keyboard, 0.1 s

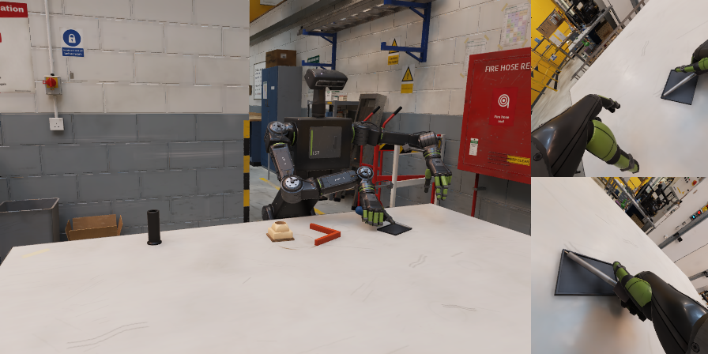R 413 472 1403, -7 99 -13, 12 -12 -99, 0, tips 65 96 79, 21 43 86, 5 38 81, -11 36 76, -29 43 74. L 661 345 1481, 0 100 1, -8 -1 100, 96, tips 15 11 123, 23 -104 125, 6 -104 125, -10 -40 66, -21 -40 60. Base. Camera 468, 0 19 98, 100 -1 0

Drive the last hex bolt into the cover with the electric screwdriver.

R> d1 w1 L> x1
